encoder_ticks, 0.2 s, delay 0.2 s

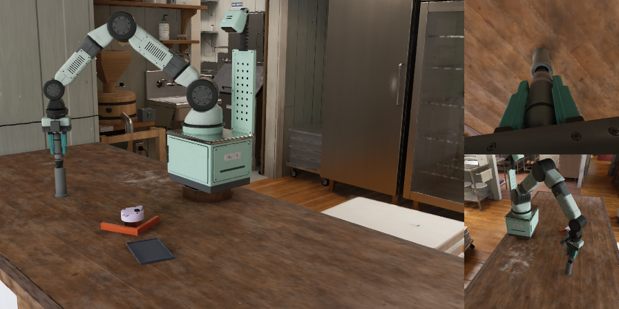R joints 43 45 10 94 -11 42 -85, 422 -343 173, -1 -1 -100, -84 54 0, 30. Camera 1214 1442 597, -66 -71 -23, -74 68 1
2535,2561,2156,3116,1920,2530,1077,30

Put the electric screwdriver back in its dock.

2533,2579,2153,3116,1916,2512,1080,0
